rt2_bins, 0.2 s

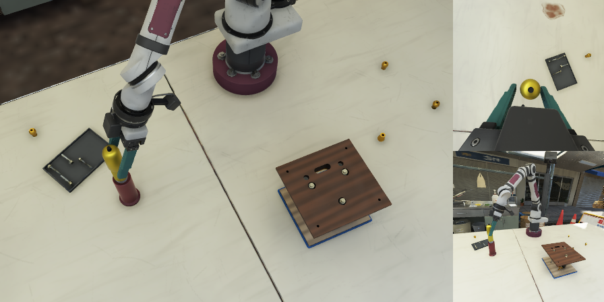R 220 -398 174, 0 -37 -93, -100 0 0, 52. Camera 719 -395 1005, -45 21 -87, 43 90 0

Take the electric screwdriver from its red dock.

0 128 125 127 128 128 128 90
